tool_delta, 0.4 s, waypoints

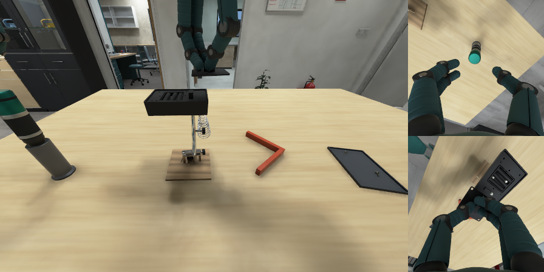R 3 26 244, 1 100 0, -66 0 75, 0, tips 0 -9 145, 12 5 145, -12 9 147. L -371 5 239, 2 100 -1, -86 1 -51, 59, tips 0 39 146, 12 -38 146, -12 -37 146. Base. Head 0 35. Camera 285, 0 58 82, 100 0 0

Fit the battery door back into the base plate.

R540559517500500500500t500504498i500500500m500496498 L500500501501500501500t500501500i500500500m500500500 B500500500
